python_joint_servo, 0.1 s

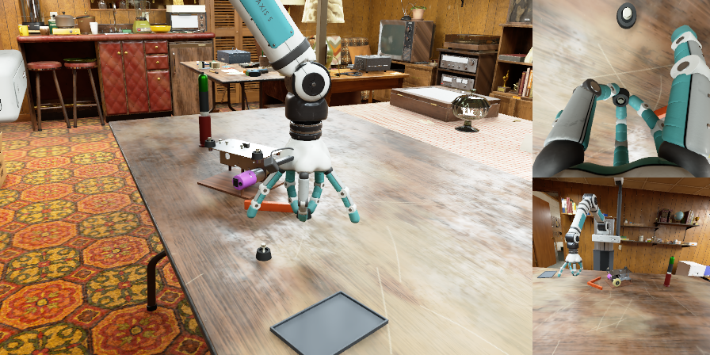R joints 12 57 88 0 35 -73, 632 -126 62, 0 0 -100, 49 87 0, 23, tips 0 -18 147, 98 -32 140, 12 16 147, -12 17 147, -97 -32 141. Torso joints 755. Base. Camera 230 -858 437, 38 86 -35, 92 -40 0
arm.servo_j([0.216, 0.993, 1.531, -0.004, 0.612, -1.268])
arm.gripper.move(0.023)
arm.move_thumb(0.000, -0.018, 0.147)
arm.move_index(0.098, -0.032, 0.140)
arm.move_middle(0.012, 0.016, 0.147)
arm.move_ring(-0.012, 0.017, 0.147)
arm.move_little(-0.097, -0.032, 0.141)
torso.move(0.755)
base.move(0.000, 0.000, 0.000)

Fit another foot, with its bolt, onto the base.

arm.servo_j([0.171, 0.924, 1.568, -0.001, 0.653, -1.262])
arm.gripper.move(0.008)
arm.move_thumb(0.000, -0.013, 0.144)
arm.move_index(0.098, -0.031, 0.140)
arm.move_middle(0.009, 0.012, 0.146)
arm.move_ring(-0.010, 0.013, 0.144)
arm.move_little(-0.098, -0.032, 0.141)
